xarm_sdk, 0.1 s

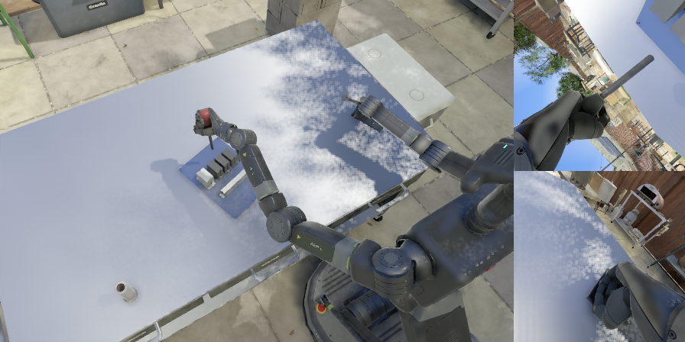R 655 -291 0, 9 2 -100, 59 -81 4, 0, tips 18 39 107, 19 52 108, 6 43 74, -10 40 66, -21 39 59. L 783 433 225, 49 86 -16, -84 51 18, 0, tips 35 -63 103, 20 -36 70, 5 -35 70, -9 -30 65, -21 -29 64. Base. Camera 28 654 1244, 41 -28 -87, -50 -86 4
right.set_servo_cartesian([655.5, -290.9, 0.3, 177.9, -5.1, 36.3])
right.set_gripper_position(0)
right.move_thumb(17.6, 38.9, 106.5)
right.move_index(19.4, 52.0, 108.5)
right.move_middle(6.4, 43.0, 74.0)
right.move_ring(-9.7, 39.9, 66.3)
right.move_little(-20.9, 39.2, 59.5)
left.set_servo_cartesian([782.7, 433.4, 224.6, 131.8, 75.7, -168.7])
left.set_gripper_position(0)
left.move_thumb(35.1, -62.8, 103.1)
left.move_index(19.5, -36.0, 70.4)
left.move_middle(5.3, -34.7, 70.0)
left.move_ring(-8.9, -30.5, 65.1)
left.move_little(-21.5, -29.3, 63.6)
base.move(0.0, 0.0, 0.0)

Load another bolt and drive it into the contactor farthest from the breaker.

right.set_servo_cartesian([655.3, -291.2, -1.8, 177.9, -5.0, 36.3])
right.move_thumb(17.6, 41.9, 106.6)
right.move_index(19.5, 49.9, 107.3)
right.move_middle(6.3, 43.1, 74.2)
right.move_ring(-9.7, 39.9, 66.4)
right.move_little(-20.8, 38.8, 59.2)
left.set_servo_cartesian([782.8, 433.2, 224.8, 132.7, 75.5, -167.8])
left.move_thumb(34.0, -65.3, 102.2)
left.move_index(20.4, -43.0, 55.4)
left.move_middle(5.2, -44.6, 56.9)
left.move_ring(-10.3, -42.4, 56.0)
left.move_little(-21.7, -41.2, 47.2)
base.move(0.0, -0.1, 0.0)
